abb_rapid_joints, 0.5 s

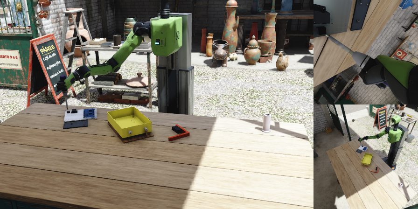R joints 14 37 85 -30 -60, 629 -515 962, 53 -84 -13, 80 55 -24, 0, tips 36 66 101, 20 35 72, 5 34 71, -9 30 67. Torso joints 717. Base. Camera 2064 975 1590, -82 -43 -37, -45 89 -3
MoveAbsJ [13.6,37.2,84.9,-29.6,-59.5], vmax, fine, tool0;
g_MoveTo 0.0;
Set_thumb [36.5,65.6,101.5];
Set_index [19.5,35.0,71.8];
Set_middle [5.2,33.9,70.9];
Set_ring [-8.9,29.8,66.8];
Set_torso [717.1];
Set_base [0.0,0.0,0.0];

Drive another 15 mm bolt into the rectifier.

MoveAbsJ [12.7,36.8,84.6,-28.2,-59.7], vmax, fine, tool0;
Set_thumb [33.5,69.6,99.5];
Set_index [21.6,43.9,56.7];
Set_middle [4.8,44.9,55.9];
Set_ring [-10.7,41.9,50.9];
